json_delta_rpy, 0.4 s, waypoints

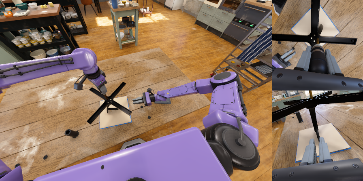R 429 -92 127, 17 95 -27, 98 -18 0, 13. L 460 91 319, 1 0 -100, 82 57 0, 35. Base. Camera 119 -19 750, 54 -15 -83, -27 -96 0

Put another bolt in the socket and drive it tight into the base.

{"right": {"position": {"x": -0.2, "y": -0.1, "z": 0.1}, "rotation": {"roll": 0.1, "pitch": -0.1, "yaw": 0.0}}, "left": {"position": {"x": 0.1, "y": 0.3, "z": -6.6}, "grip": 0.26}}
